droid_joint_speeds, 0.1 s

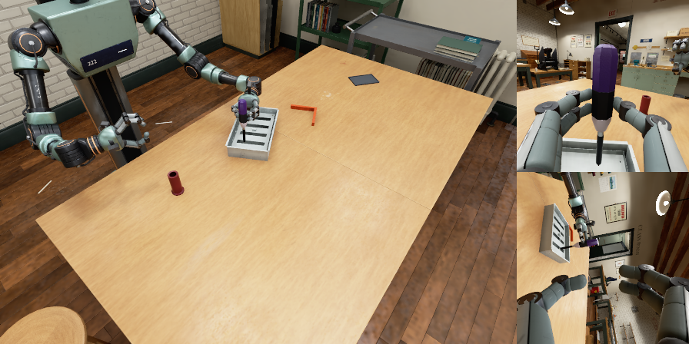R joints 19 24 93 108 -69 -60, 584 -155 276, 35 94 4, 11 -8 99, 40, tips 0 -29 129, 12 28 131, -12 28 131. L joints 34 17 57 105 -69 1, 699 185 187, 51 -86 4, -86 -51 1, 24, tips 0 21 146, 12 -21 146, -12 -21 146. Torso joints 651. Base. Camera 1371 -516 877, -45 53 -72, 77 64 -1

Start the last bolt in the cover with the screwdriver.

[0.00, 0.00, 0.00, 0.00, 0.00, 0.00, 0.68, 0.000, 0.000, 0.000, 0.000, 0.000, 0.000, 0.000, 0.000, 0.000, 0.04, -0.09, -0.04, -0.07, -0.33, 0.00, 0.93, 0.000, 0.000, 0.000, 0.000, 0.000, 0.000, 0.000, 0.000, 0.000, 0.000, 0.000, 0.000, 0.00]
